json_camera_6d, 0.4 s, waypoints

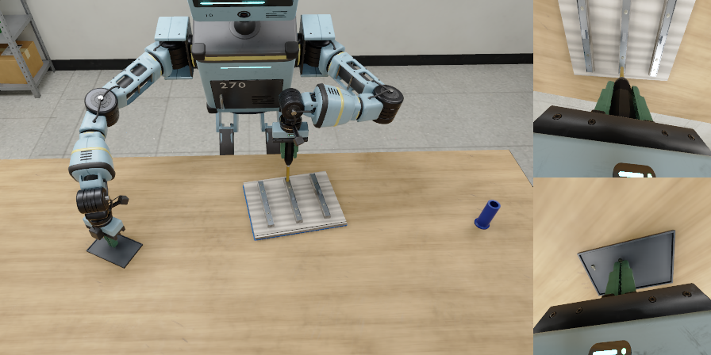R -490 207 1306, 0 69 73, 91 31 -29, 2. L 74 -78 1367, 0 67 74, -100 3 -2, 29. Base. Camera 1871, 0 -68 -73
{"right": {"position": [-0.490, 0.207, 1.306], "rotation": [0.421, -0.660, 0.622, 0.907, 0.308, -0.287], "gripper": 0.002}, "left": {"position": [0.074, -0.078, 1.367], "rotation": [0.031, 0.739, -0.673, -0.999, 0.026, -0.018], "gripper": 0.029}, "base": [0.000, 0.000, 0.000]}

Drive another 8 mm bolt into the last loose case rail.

{"right": {"position": [-0.455, 0.165, 1.283], "rotation": [0.541, -0.652, 0.530, 0.835, 0.347, -0.426], "gripper": 0.000}, "left": {"position": [0.075, -0.077, 1.369], "rotation": [0.031, 0.739, -0.673, -0.999, 0.027, -0.016], "gripper": 0.000}, "base": [0.000, 0.000, 0.000]}
